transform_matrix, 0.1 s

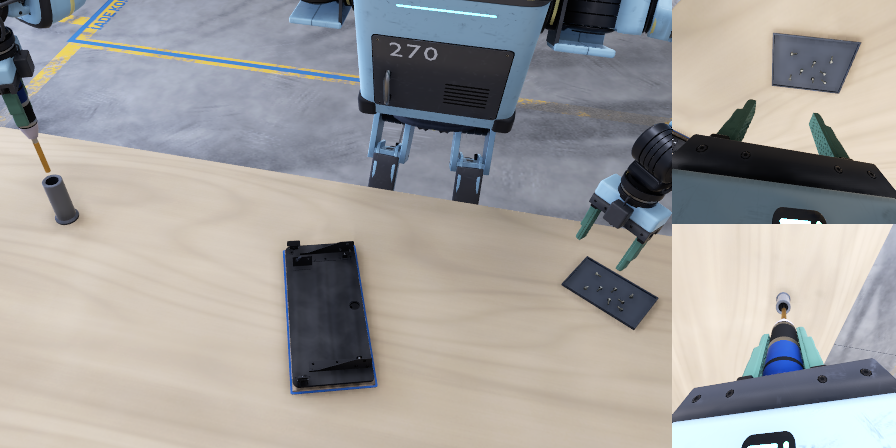R 401 -711 268, 0 0 -100, -91 -41 0, 35. L 356 337 125, 10 -15 -98, 63 77 -6, 75. Base. Camera 1185 43 959, -67 -15 -72, -23 97 1
right matrix: 0.413 -0.911 -0.003 0.401 -0.911 -0.413 0.002 -0.711 -0.003 0.002 -1.000 0.268; gripper: 0.035
left matrix: -0.769 0.632 0.095 0.356 0.616 0.773 -0.149 0.337 -0.168 -0.056 -0.984 0.125; gripper: 0.075
base: 0.000 0.000 0.000

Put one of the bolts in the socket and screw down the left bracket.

right matrix: 0.412 -0.911 0.001 0.401 -0.911 -0.412 0.001 -0.711 -0.001 -0.001 -1.000 0.270; gripper: 0.025
left matrix: -0.834 0.551 0.028 0.353 0.550 0.834 -0.045 0.368 -0.048 -0.022 -0.999 0.122; gripper: 0.071
